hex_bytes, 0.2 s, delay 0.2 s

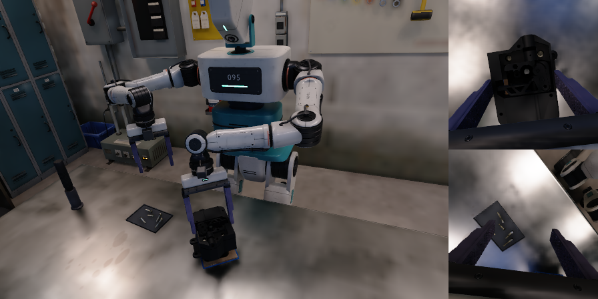R -296 525 872, 0 100 0, 96 0 28, 99. L -92 609 642, 7 97 -25, -96 0 -27, 106. Base. Camera 703, -4 48 87, 100 9 0

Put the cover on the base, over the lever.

8008008008008008003AC8008008008008008003F2800800800
